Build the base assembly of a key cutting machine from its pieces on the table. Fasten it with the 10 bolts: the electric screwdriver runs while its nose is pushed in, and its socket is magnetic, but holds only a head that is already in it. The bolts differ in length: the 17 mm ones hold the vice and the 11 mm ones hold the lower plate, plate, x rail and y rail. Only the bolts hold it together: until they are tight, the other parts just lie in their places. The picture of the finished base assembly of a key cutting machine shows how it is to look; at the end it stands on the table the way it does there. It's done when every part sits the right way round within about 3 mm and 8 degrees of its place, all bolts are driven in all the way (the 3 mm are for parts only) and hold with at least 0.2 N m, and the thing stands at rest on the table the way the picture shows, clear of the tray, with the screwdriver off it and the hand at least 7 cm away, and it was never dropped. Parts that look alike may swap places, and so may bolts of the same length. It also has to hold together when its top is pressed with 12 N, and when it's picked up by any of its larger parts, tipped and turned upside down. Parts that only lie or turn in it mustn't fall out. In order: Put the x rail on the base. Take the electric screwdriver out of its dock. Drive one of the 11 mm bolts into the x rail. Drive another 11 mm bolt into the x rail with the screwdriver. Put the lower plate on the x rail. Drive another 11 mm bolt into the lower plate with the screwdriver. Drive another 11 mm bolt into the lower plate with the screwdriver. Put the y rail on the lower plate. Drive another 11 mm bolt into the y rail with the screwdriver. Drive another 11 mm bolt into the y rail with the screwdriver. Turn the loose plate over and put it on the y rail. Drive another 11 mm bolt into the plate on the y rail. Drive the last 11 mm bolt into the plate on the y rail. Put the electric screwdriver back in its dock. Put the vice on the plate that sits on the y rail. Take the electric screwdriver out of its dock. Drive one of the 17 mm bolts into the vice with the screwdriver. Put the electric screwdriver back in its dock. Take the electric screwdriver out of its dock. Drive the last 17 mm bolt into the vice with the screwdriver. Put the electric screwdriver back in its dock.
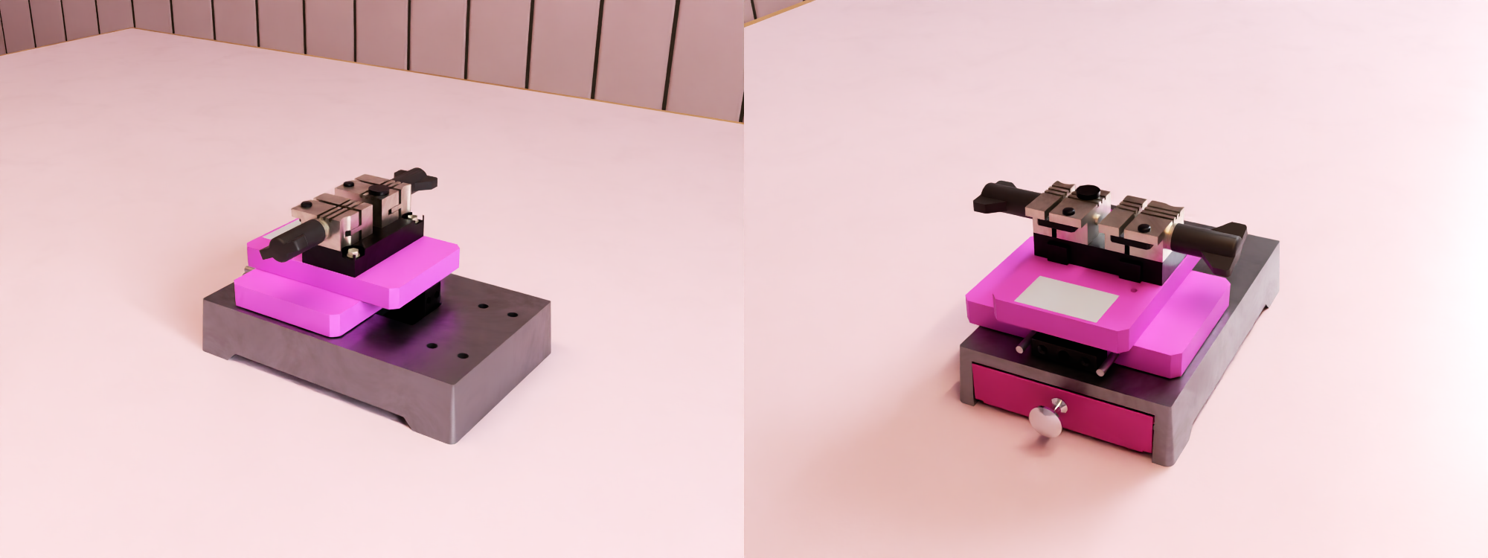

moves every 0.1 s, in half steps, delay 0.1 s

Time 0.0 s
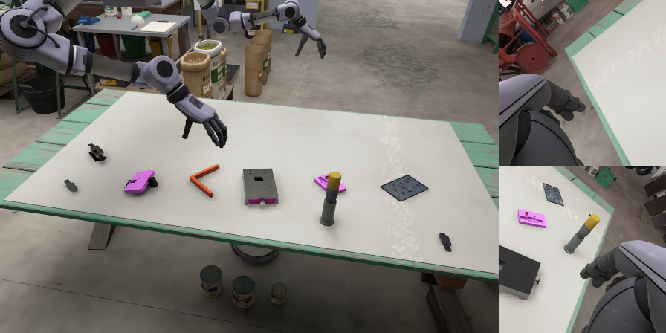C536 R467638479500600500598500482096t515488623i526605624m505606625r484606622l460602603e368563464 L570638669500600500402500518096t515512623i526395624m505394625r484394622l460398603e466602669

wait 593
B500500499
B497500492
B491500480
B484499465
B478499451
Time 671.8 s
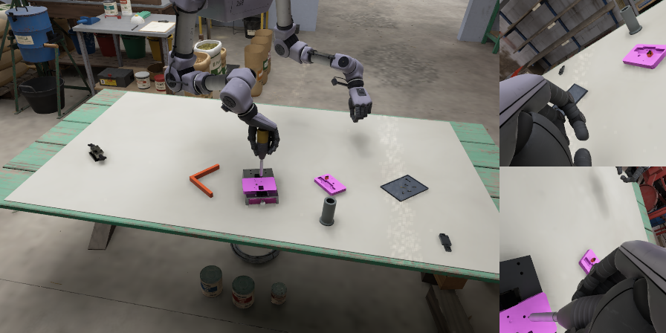C536 R511665503505595468583514554025t515526624i522566626m505566625r488559622l469561609e438625562 L609678581503598483483518597000t515465608i522442609m505457574r489460566l473462559e540624659

Rm499487494
Rm499487494
Rm499487494
Rm499487494
Rm499487494
Rm499487494
Rm499487494
Rm499487494
Rt506539483m499487494
Rm499487494
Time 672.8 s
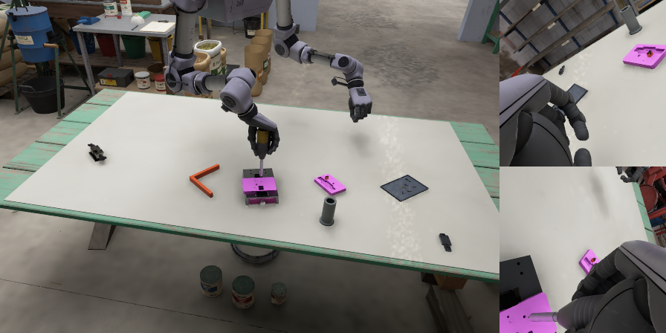C536 R511665503505595468583514554025t515526624i522566626m505566625r488559622l469561609e438625562 L609678581503598483483518597000t515465608i522442609m505457574r489460566l473462559e540624659

Rm499487494
Rm499487494
Rm499487494
Rm499487494
Rm499487494
Rm499487494
Rt505539483m499487494
Rm499487494
Rm499487494
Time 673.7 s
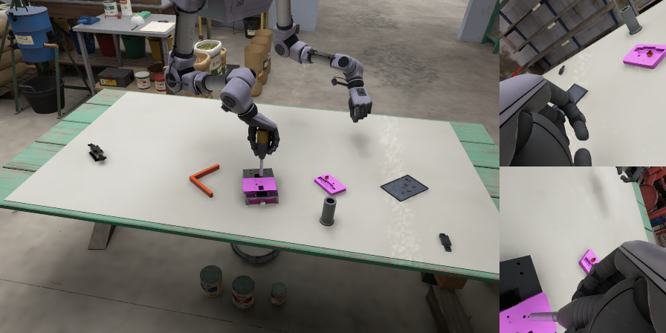C536 R511665503505595468583514554025t515526624i522566626m505566625r488559622l469561609e438625562 L609678581503598483483518597000t515465608i522442609m505457574r489460566l473462559e540624659

Rm499487494
Rm499487494
Rm499487494
Rm499487494
Rm499487494
Rm499487494
Rm499487494
Rm499487494
Rm499487494
Rm499487494
Rm499487494
Rm499487494
Rm499487494
Rm499487494
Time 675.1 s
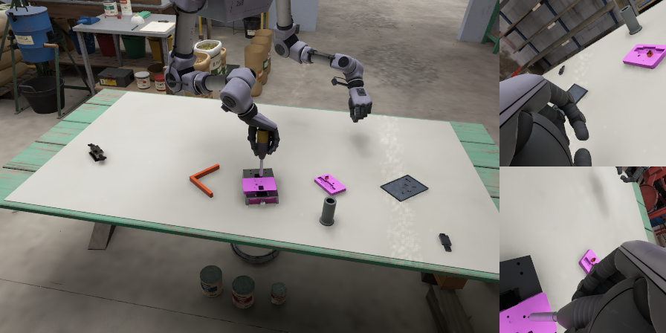C536 R511665503505595468583514554025t515526624i522566626m505566625r488559622l469561609e438625562 L609678581503598483483518597000t515465608i522442609m505457574r489460566l473462559e540624659

Rm499487494
Rm499487494
Rm499487494
Rm499487494
Rm499487494
Rm499487494
Rm499487494
Rm499487494
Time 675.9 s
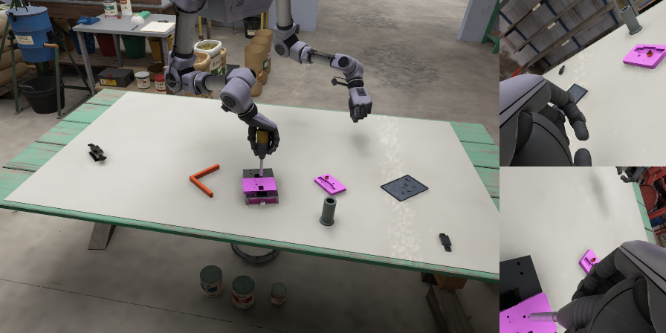C536 R511665503505595468583514554025t515526624i522566626m505566625r488559622l469561609e438625562 L609678581503598483483518597000t515465608i522442609m505457574r489460566l473462559e540624659

Rm499487494
Rm499487494
Rm499487494
Rm499487494
Rm499487494
Rm499487494
Rt504539483m499487494
Rm499487494
Rm499487494
Rm499487494
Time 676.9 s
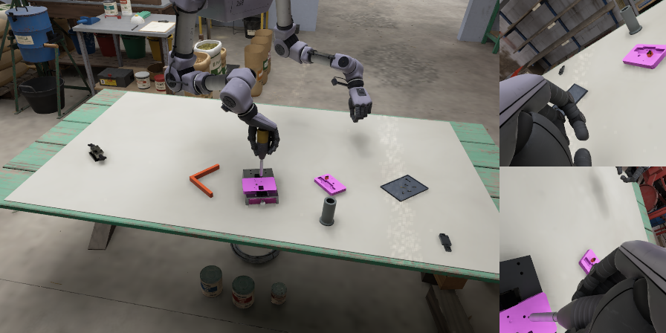C536 R511665503505595468583514554025t514526624i522566626m505566625r488559622l469561609e438625562 L609678581503598483483518597000t515465608i522442609m505457574r489460566l473462559e540624659

Rm499487494
Rm499487494
Rm499487494
Rt506539483m499487494
Rm499487494
Rm499487494
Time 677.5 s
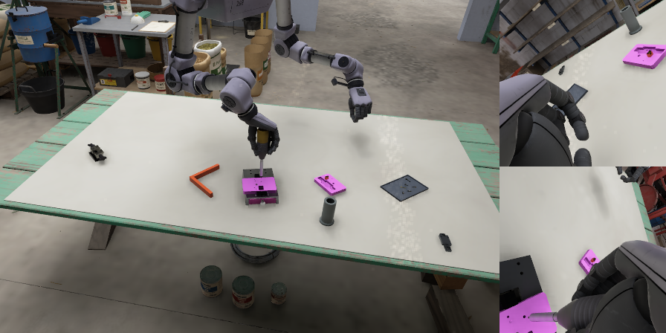C536 R511665503505595468583514554025t514526624i522566626m505566625r488559622l469561609e438625562 L609678581503598483483518597000t515465608i522442609m505457574r489460566l473462559e540624659

Rm499487494
Rm499487494
Rm499487494
Rm499487494
Rm499487494
Rm499487494
Rm499487494
Rm499487494
Rm499487494
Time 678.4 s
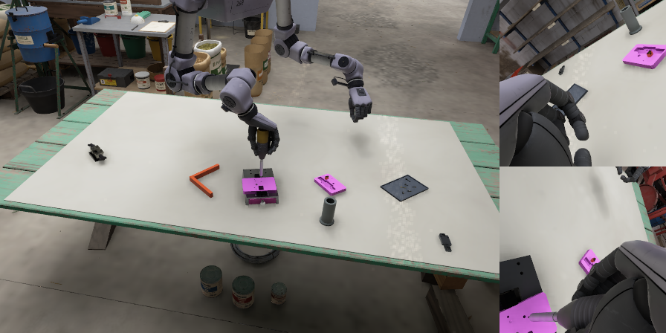C536 R511665503505595468583514554025t515526624i522566626m505566625r488559622l469561609e438625562 L609678581503598483483518597000t515465608i522442609m505457574r489460566l473462559e540624659

Rm499487494
R502504500m499487494
R502510500m499487494
R502510501m499487494
R502508501m499487494
R500506500m499487494
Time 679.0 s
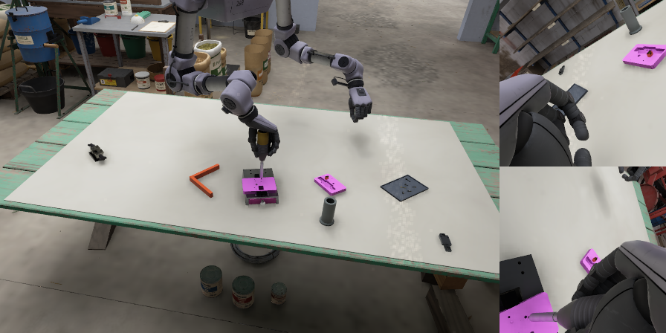C536 R511667503505595468583514554025t515526624i522566626m505566625r488559622l469561609e438625562 L609678581503598483483518597000t515465608i522442609m505457574r489460566l473462559e540624659

Rm499487494
R500498500500500502500m499487494
Rm499487494
Rm499487494
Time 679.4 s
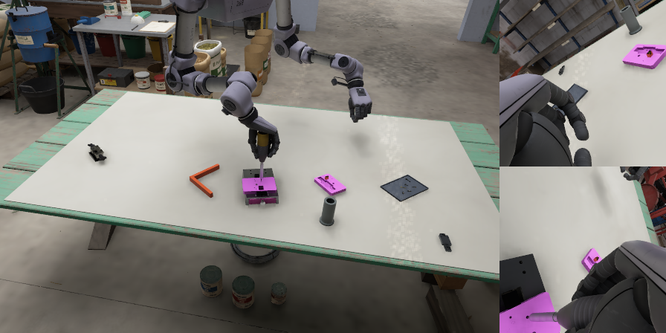C536 R511668503505595468583514555025t515526624i522566626m505566625r488559622l469561609e438625562 L609678581503598483483518597000t515465608i522442609m505457574r489460566l473462559e540624659

Rm499487494
Rm499487494
Rm499487494
R500500498m499487494
Rm499487494
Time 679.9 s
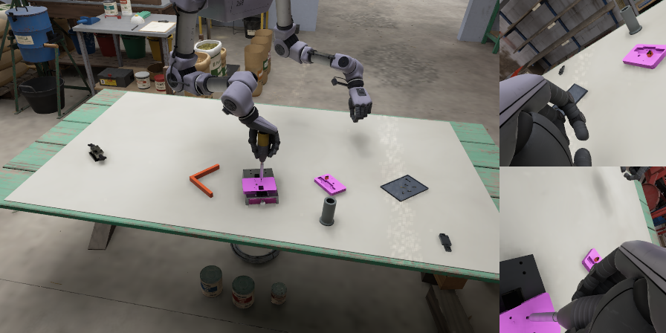C536 R511668503505595468583514554025t515526624i522566626m505566625r488559622l469561609e439625562 L609678581503598483483518597000t515465608i522442609m505457574r489460566l473462559e540624659

R500504498m499487494
R500508500m499487494
R500510500m499487494
R498508500m499487494
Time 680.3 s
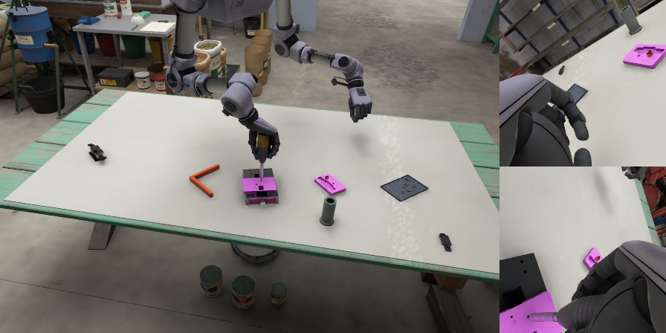C536 R511669503505595468583514554025t515526624i522566626m505566625r488559622l469561609e439625562 L609678581503598483483518597000t515465608i522442609m505457574r489460566l473462559e540624659

R500508500m499487494
R500506500m499487494
R500498500m499488494
Rm499488494
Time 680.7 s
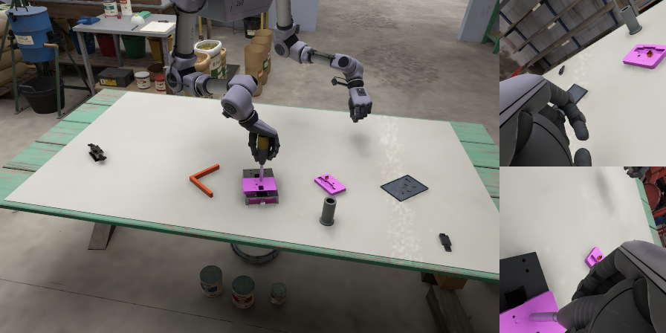C536 R511671503505595468583514554025t515526624i522566626m505566624r488559622l469561609e438625562 L609678581503598483483518597000t515465608i522442609m505457574r489460566l473462559e540624659

Rm499487495
R500498500m499487495
Rm499487495
Rm499487494
Rm499487494
Rt506539483m499487494
Rm499487495
R500502500m499487495
R500506500m499487495
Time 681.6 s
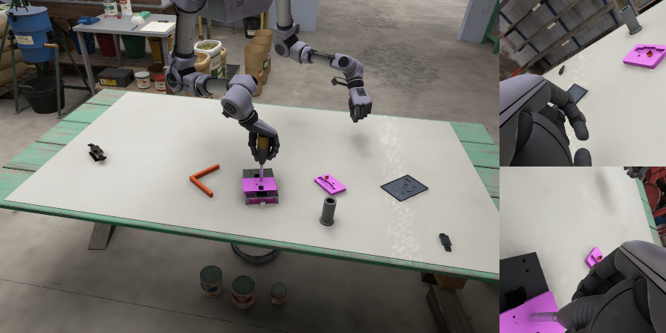C536 R511670503505595468583514554025t515526624i522566626m505566624r488559622l469561609e438625562 L609678581503598483483518597000t515465608i522442609m505457574r489460566l473462559e540624659

R500510502m499487494
R500508502500502500500m499488494
Rm499488494
R499506502m499488495
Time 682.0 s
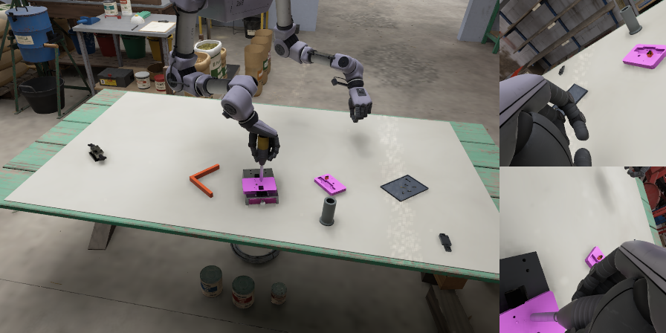C536 R511671503505595468583514554025t515526624i522566626m505566624r488559622l469561609e439625563 L609678581503598483483518597000t515465608i522442609m505457574r489460566l473462559e540624659

Rm499488495
R498506500m499488495
R498508500m499488495
Rm499488495
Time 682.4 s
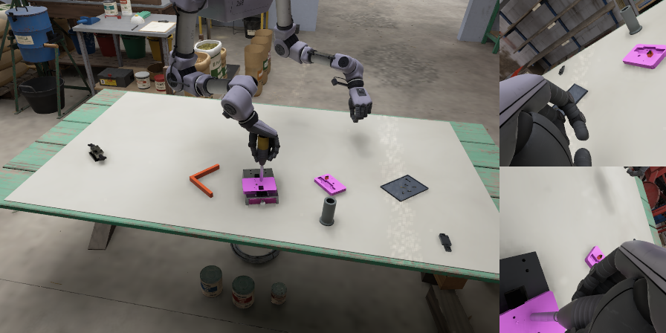C536 R511671503505595468583514554025t515526624i522566626m505566624r488559622l469561609e439625563 L609678581503598483483518597000t515465608i522442609m505457574r489460566l473462559e540624659

R499506502500502500500m499488495
Rm499488495
Rm499488495
R500508500m499488495
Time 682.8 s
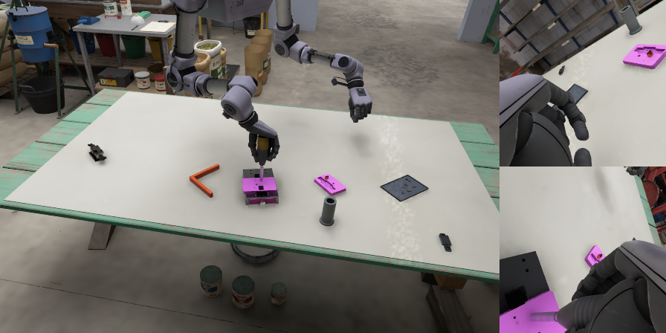C536 R511672503504595468584514553025t515526624i522566626m505566624r488559622l469561609e439625563 L609678581503598483483518597000t515465608i522442609m505457574r489460566l473462559e540624659

Rm499488495
Rm499488495
Rm499488495
Rm499488495
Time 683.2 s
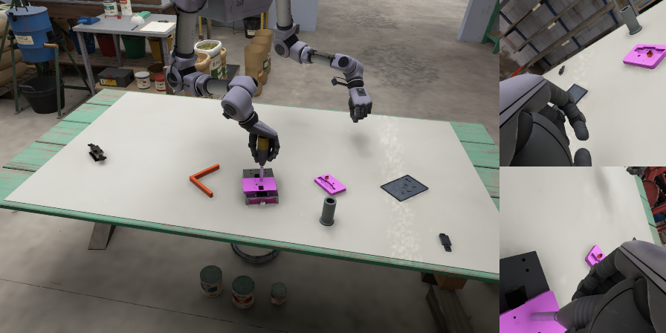C536 R511672503504595468584514553025t515526624i522566626m505566624r488559622l469561609e439625563 L609678581503598483483518597000t515465608i522442609m505457574r489460566l473462559e540624659

Rm499488495
Rm499488495
Rm499488495
R499506502500502500500m499488495
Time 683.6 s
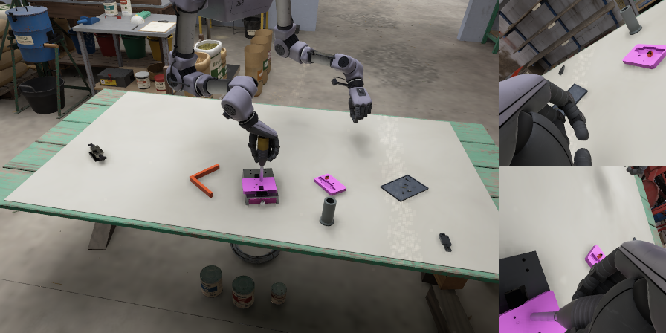C536 R511672503504595468584514553025t515526624i522566626m505566624r488559622l469561609e439625563 L609678581503598483483518597000t515465608i522442609m505457574r489460566l473462559e540624659

Rm499488495
Rm499488495
Rm499488495
Rm499488495
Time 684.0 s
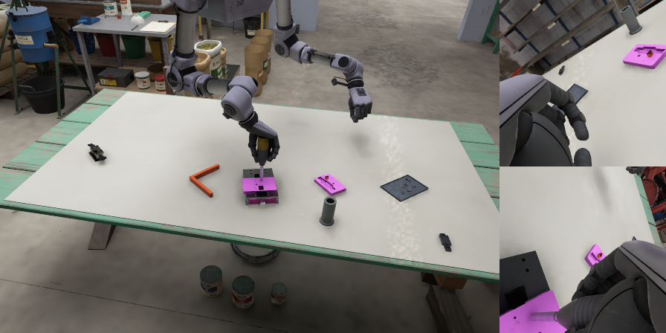C536 R511672503504595468584514552025t515526624i522566626m505566624r488559622l469561609e439625563 L609678581503598483483518597000t515465608i522442609m505457574r489460566l473462559e540624659

Rm499488495
R498508500m499488495
Rm499488495
Rm499488495
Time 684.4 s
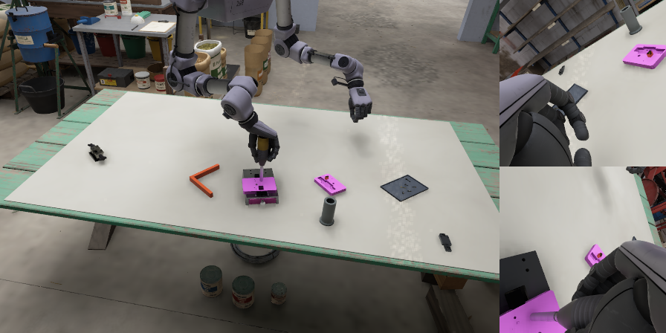C536 R511672503504595468584514552025t515526624i522566626m505566624r488559622l469561609e439625563 L609678581503598483483518597000t515465608i522442609m505457574r489460566l473462559e540624659

Rm499488495
Rm499488495
R500508502m499488495
R500508502500502500500m499488495
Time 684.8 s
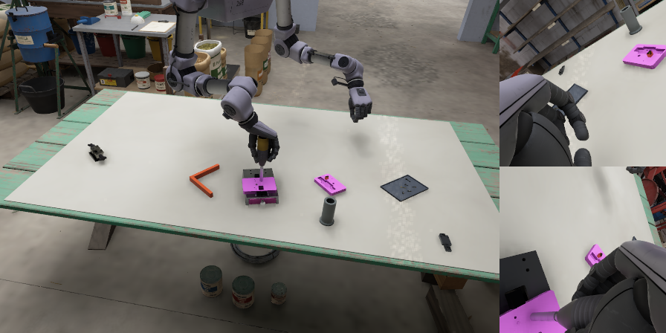C536 R511672503504595468584514552025t515526624i522566626m505566624r488559622l469561609e438625563 L609678581503598483483518597000t515465608i522442609m505457574r489460566l473462559e540624659

Rm499488495
Rm499488495
R498508500m499488495
Rm499488495
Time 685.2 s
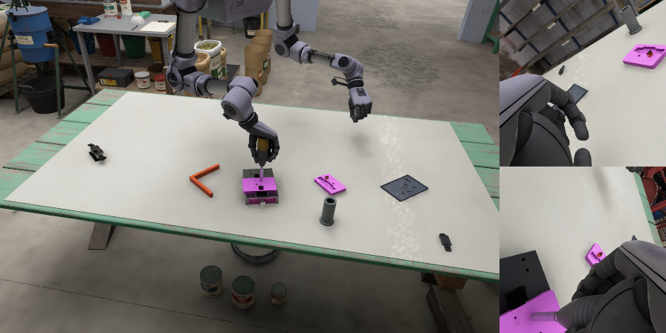C536 R511672503504595468585514551025t515526624i522566626m505566624r488559622l469561609e439625564 L609678581503598483483518597000t515465608i522442609m505457574r489460566l473462559e540624659

Rm499488495
Rm499488495
R499508502500502500500t506539483m499488495
Rm499488495
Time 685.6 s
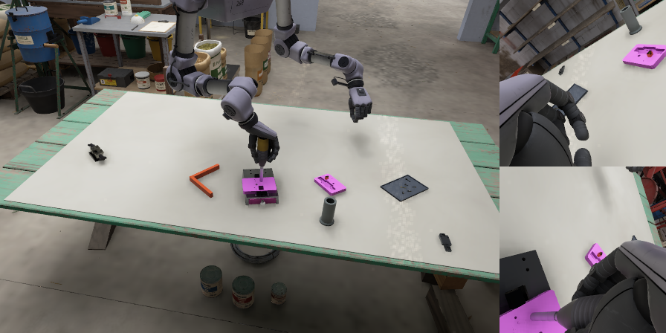C536 R511673503504595468585514551025t515526624i522566626m505566624r488559622l469561609e439625563 L609678581503598483483518597000t515465608i522442609m505457574r489460566l473462559e540624659

Rm499488495
Rt510540483m499487495
R500498500t514540483m499487495
Rt510540483m499488495
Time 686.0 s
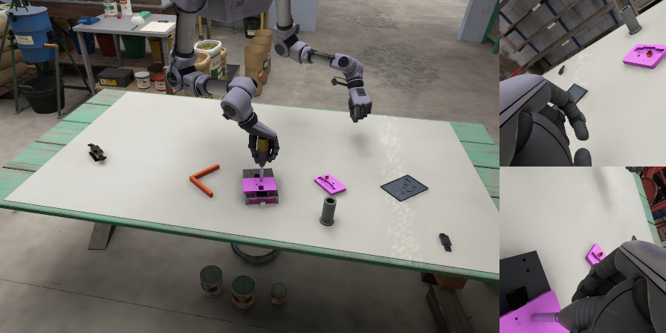C536 R511673503504595468585514551025t513525624i522566625m505566624r488559622l469561609e438625564 L609678581503598483483518597000t515465608i522442609m505457574r489460566l473462559e540624659

Rt508540483m499488495
R500504502t506540483m499488496
Rm499488496
Rm499488495
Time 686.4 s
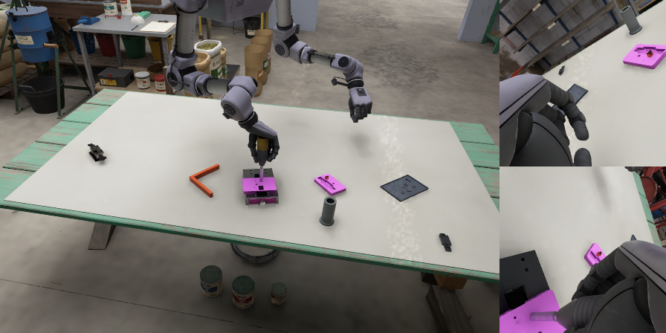C536 R511672503504594467585514551025t516525624i522566626m505565624r488559622l469561609e439625564 L609678581503598483483518597000t515465608i522442609m505457574r489460566l473462559e540624659

Rm499488495
R499502502500496500500m499488495
R497498503500492500500m499489495
R498496500502492500500m499488495
R498494500502494500500m499488495
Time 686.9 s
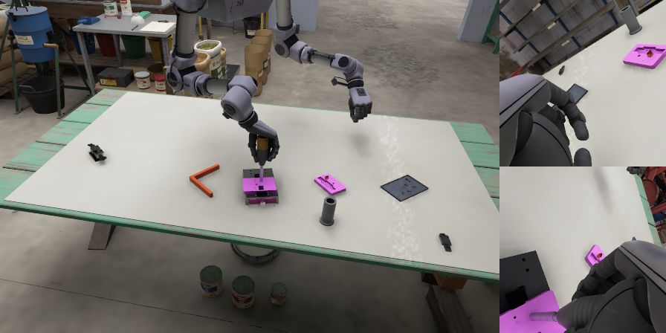C536 R511672503505594467583514553025t515525624i522566626m505565625r488559622l469561609e438625563 L609678581503598483483518597000t515465608i522442609m505457574r489460566l473462559e540624659

R500492500500496500500m499488495
R500490500500496500500m499488495
R500492500500502500500m499488495
R500492498500508500500t505539483m499488495
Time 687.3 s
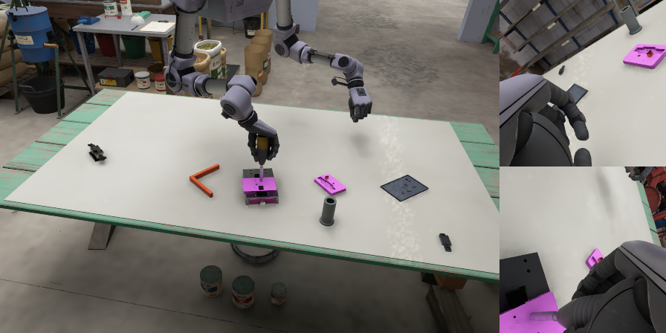C536 R511671503506595468581514556025t516526624i522567626m505566625r488559622l469561609e437625562 L609678581503598483483517597000t515465608i522442609m505457574r489460566l473462559e540624659

R500494500500504500500m499488495
R500494500500494500500m499488495
R500494500500496500500m499488495
R502494500500506500500m499488495
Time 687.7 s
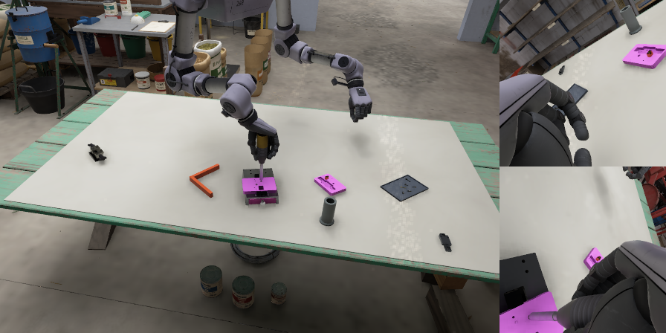C536 R511670503506595468582514555025t516526624i522567626m505566625r488559622l469561609e437625562 L609678581503598483483517597000t515465608i522442609m505457574r489460566l473462559e540624659

R502494501m499488495
R500492500500498500500m499488495
R500488498m499488495
R500482498m499488495
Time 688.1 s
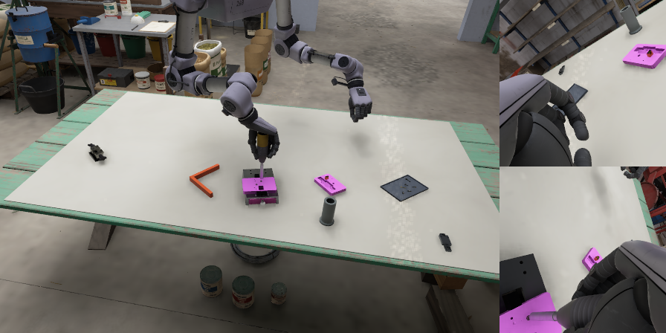C536 R511669503505595468583514554025t516526624i522567626m505566625r488559622l469561609e438625562 L609678581503598483483517597000t515465608i522442609m505457574r489460566l473462559e540624659

R502474501t504539483m499488495
R502468501m499488495
R502470500m499488495
R500478500502502500500m499488495
